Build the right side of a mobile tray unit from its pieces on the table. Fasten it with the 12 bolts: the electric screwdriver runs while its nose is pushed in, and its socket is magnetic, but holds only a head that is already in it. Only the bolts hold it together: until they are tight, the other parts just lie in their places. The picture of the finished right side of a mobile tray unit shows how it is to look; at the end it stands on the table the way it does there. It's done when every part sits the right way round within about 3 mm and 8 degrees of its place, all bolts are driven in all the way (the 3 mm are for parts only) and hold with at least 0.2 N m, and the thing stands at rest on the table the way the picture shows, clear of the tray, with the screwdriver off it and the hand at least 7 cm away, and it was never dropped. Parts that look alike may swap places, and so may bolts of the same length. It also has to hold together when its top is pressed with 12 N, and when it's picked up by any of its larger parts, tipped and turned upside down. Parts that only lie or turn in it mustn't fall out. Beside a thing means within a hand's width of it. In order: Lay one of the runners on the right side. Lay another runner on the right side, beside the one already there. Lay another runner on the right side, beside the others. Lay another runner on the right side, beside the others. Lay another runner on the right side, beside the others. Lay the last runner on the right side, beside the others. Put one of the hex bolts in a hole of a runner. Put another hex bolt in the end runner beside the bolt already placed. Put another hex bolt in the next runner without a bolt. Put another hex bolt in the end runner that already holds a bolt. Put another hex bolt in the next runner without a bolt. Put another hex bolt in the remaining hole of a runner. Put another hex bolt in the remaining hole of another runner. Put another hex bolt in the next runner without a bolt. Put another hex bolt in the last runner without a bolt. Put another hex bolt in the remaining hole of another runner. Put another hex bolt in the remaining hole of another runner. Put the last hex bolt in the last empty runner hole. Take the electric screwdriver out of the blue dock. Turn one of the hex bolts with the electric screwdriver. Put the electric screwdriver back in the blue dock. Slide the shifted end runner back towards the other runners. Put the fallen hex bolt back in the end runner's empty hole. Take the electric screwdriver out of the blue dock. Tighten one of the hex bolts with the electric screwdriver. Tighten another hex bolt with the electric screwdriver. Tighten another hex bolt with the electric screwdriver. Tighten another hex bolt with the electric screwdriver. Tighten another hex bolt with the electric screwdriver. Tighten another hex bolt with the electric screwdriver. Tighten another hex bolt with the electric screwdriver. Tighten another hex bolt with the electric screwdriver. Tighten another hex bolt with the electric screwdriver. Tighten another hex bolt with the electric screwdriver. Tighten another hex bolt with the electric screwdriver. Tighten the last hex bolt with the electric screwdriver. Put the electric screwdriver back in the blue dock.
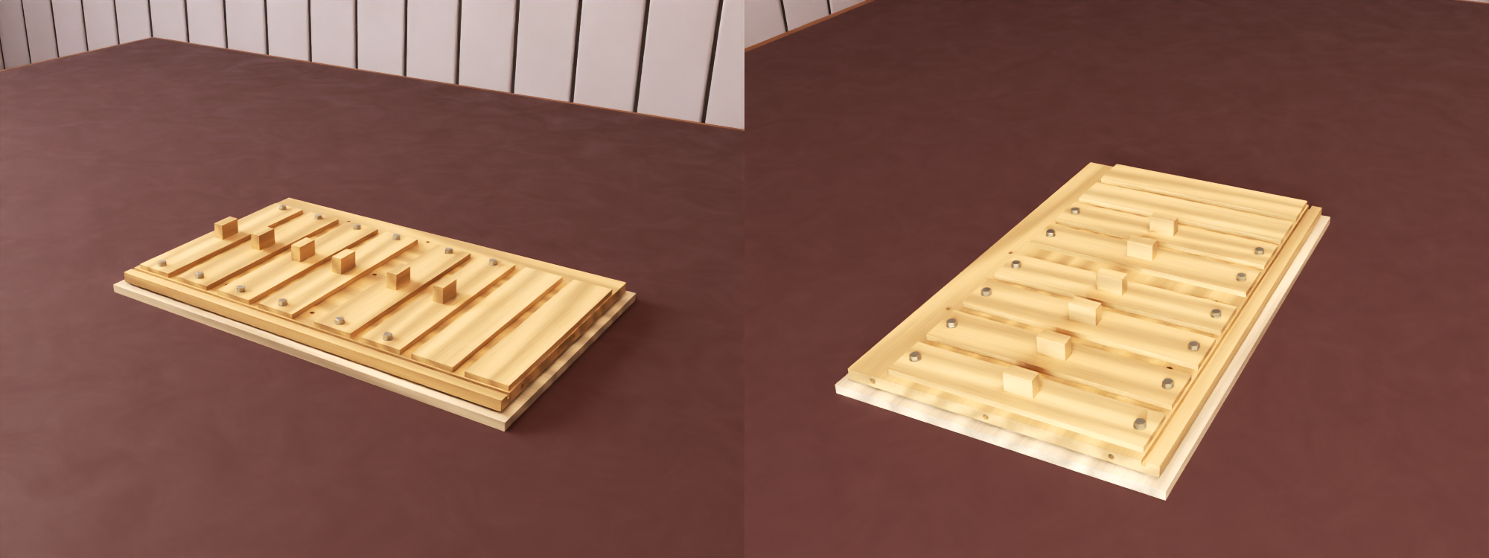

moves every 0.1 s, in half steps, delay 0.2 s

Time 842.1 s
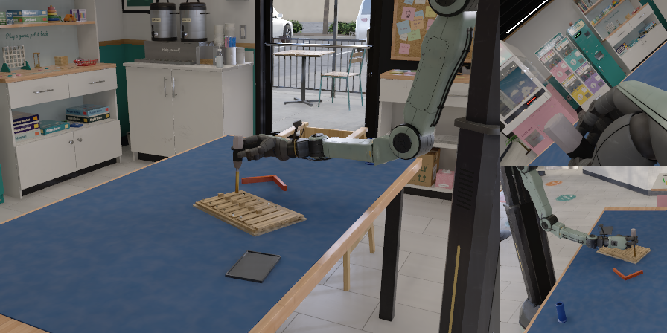C517 R491622698410519460459495591023t520538647i531580649m508580649r487551568e613597632

hold
R500506500
R500508500
R500510500
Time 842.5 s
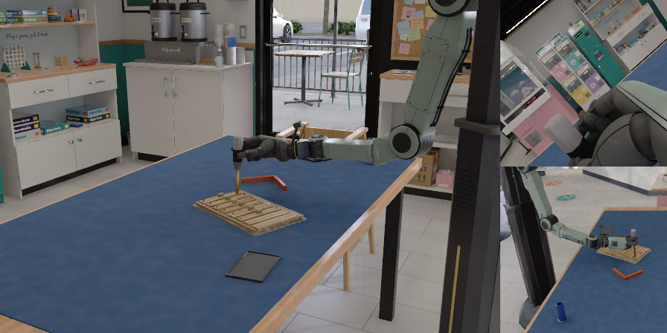C517 R491623698410518460459495591023t520538647i531581650m508580649r487551568e612597633

hold
hold
R502510499
hold
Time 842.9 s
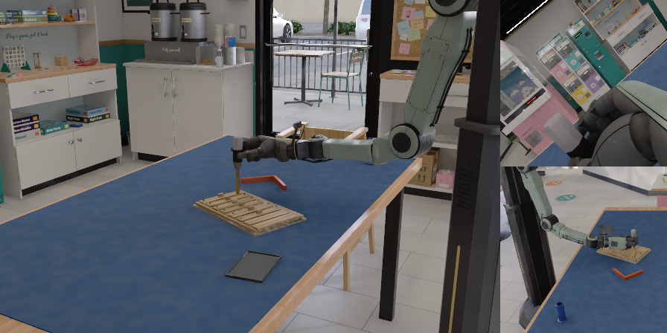C517 R491623698410519460459495591023t521538647i531581650m508580649r487551568e612597633

R499510498
R499510498
hold
R502512499
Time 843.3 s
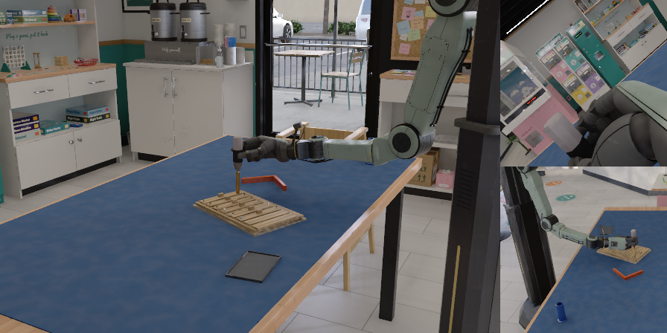C517 R491623698410519460459495591023t521538647i531581650m508580649r487551568e612597633

hold
Rt503533486m499483493
hold
R499512498
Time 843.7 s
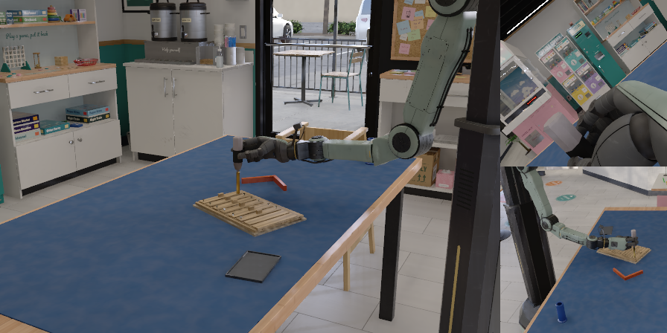C517 R491623698410518460459494591023t521538647i531581650m508580649r487551568e612597633

Rt502533486
hold
hold
R501512497
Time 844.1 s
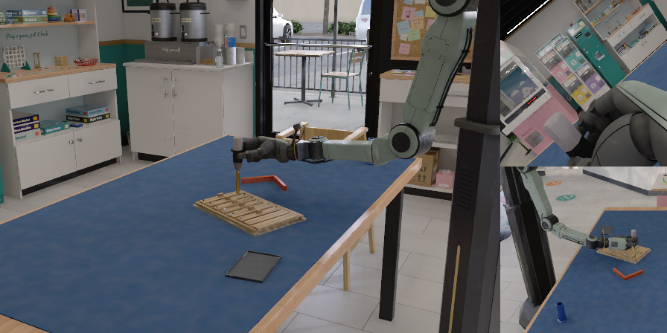C517 R491624698410518460459494591023t521538647i532581650m509580649r487551568e612597633

R501514497
hold
hold
R500512500t501533486
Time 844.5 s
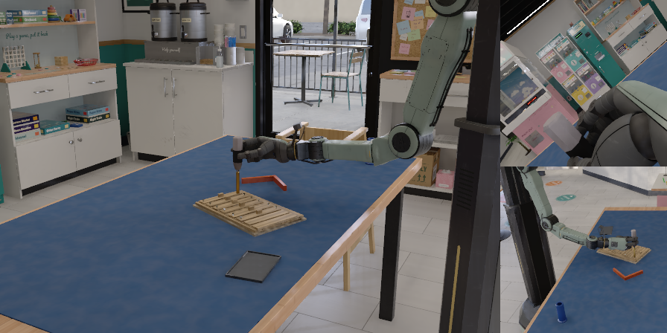C517 R491624698410518460459494591023t522538647i532581650m509580649r487551568e612597633

hold
hold
R501514497
hold
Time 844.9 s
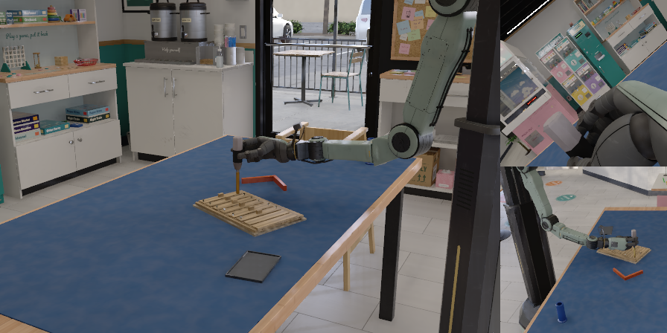C517 R491624698410518460459494591023t522538647i532581650m509580649r487551568e612597633

R501512497
hold
hold
R501514497
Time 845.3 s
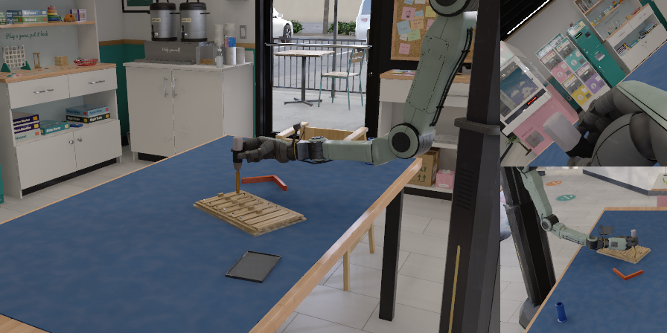C517 R491624698410518460459494591023t522538647i532581650m509580649r487551568e612597633

Rt500533486
hold
hold
R499512498
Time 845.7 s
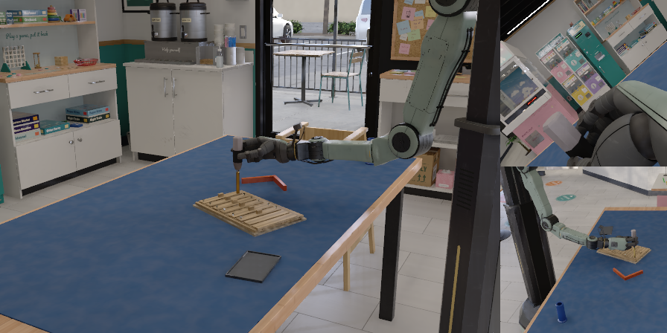C517 R491624698410518460459494591023t522538647i532581650m509580649r487551568e612597633

hold
hold
R502512499
hold
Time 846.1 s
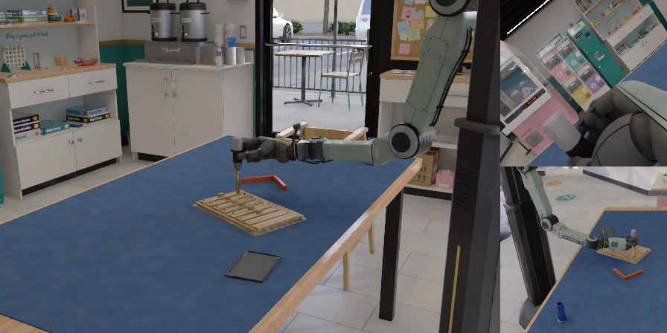C517 R491624698410518460459494591023t522539647i532581650m509580649r487551568e612597633

hold
hold
hold
Rt499532486
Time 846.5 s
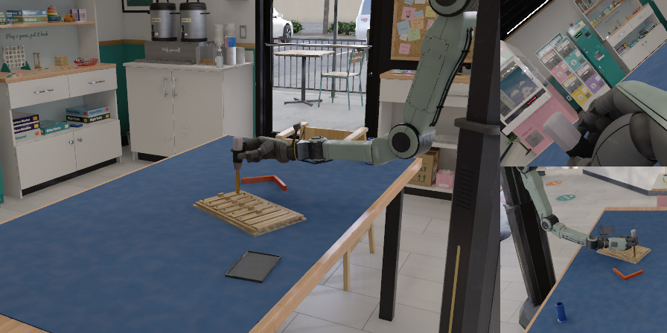C517 R491624698410518460459494591023t522539647i532581650m509580649r487551568e612597633

R501514497
hold
hold
hold
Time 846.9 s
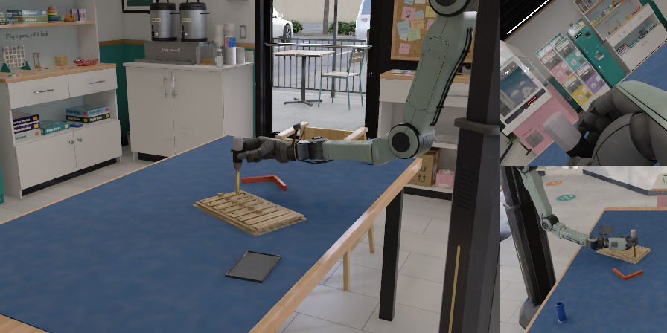C517 R491624698410518460459494591023t521539647i532581650m509580649r487551568e612597633

hold
hold
hold
hold
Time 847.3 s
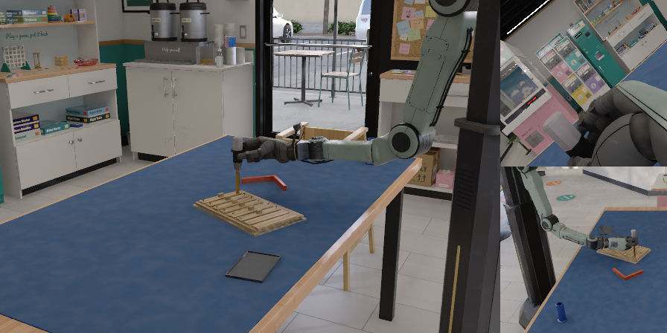C517 R491624698410518460459494591023t522539647i532581650m509580649r487551568e612597633

R499512498
R499504498
R501496497
R499482498
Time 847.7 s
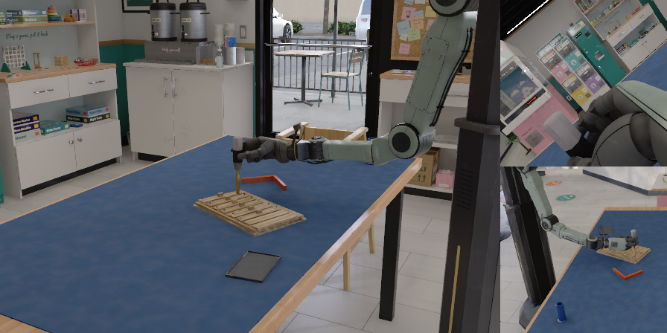C517 R491624698410518460459494591023t522539647i532581650m509580649r487551568e612597633

R500472500
R500470500
R500478500i498484495m499481492
R500488500
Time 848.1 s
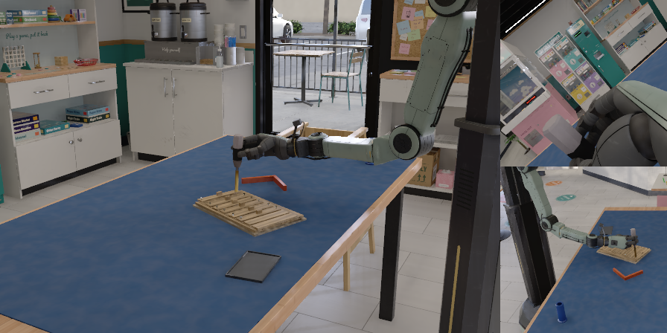C517 R491620698410519460459495591023t517538647i531579649m509581649r487551568e613598632

Rt505533487
hold
hold
Rt506533486
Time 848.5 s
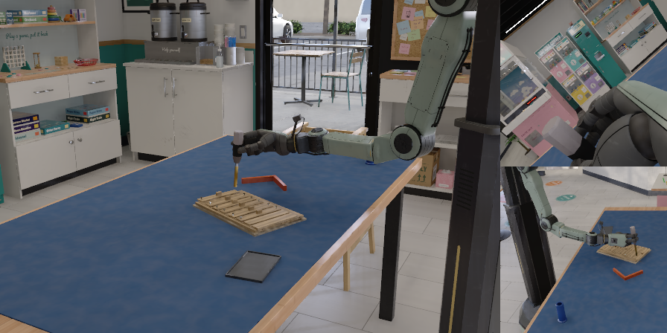C517 R491618698410519460459495591023t517538647i531579649m509581649r487551568e613598632

hold
Rt506534486
hold
hold
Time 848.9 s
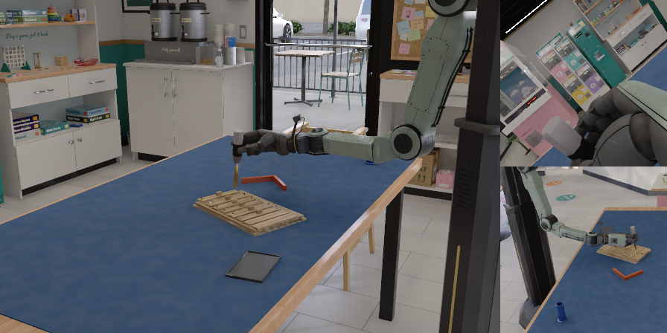C517 R491618698410519460459495591023t517538647i531579649m509581649r487551568e613598632

Rt506534486
hold
hold
hold
Rt506534486
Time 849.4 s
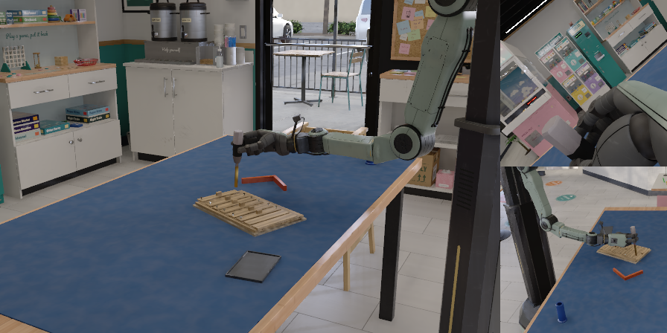C517 R491618698410519460459495591023t518537647i531579649m509580649r487551568e613598632

hold
hold
hold
hold
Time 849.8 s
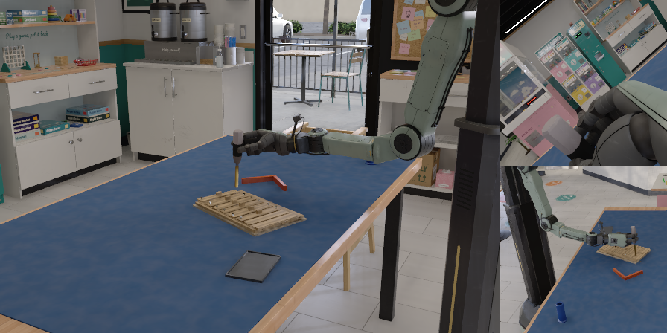C517 R491618698410519460459495591023t519537647i531579649m509580649r487551568e613598632

Ri497484495
hold
Rt506534486
hold
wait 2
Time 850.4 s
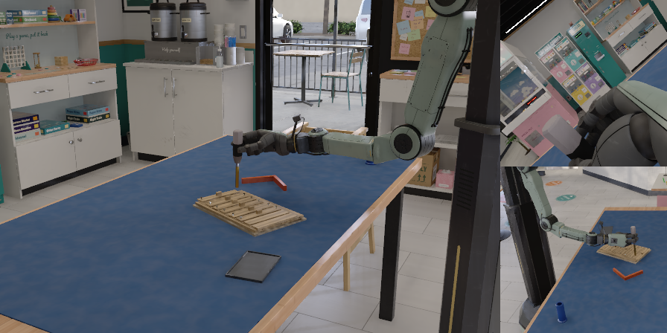C517 R491618698410519460459495591023t519537647i530579649m509580649r487551568e613598632

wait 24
Rt505535485
hold
hold
hold
hold
hold
hold
hold
hold
hold
hold
hold
R503494501
R505488502i499484495
R517484512500504500500
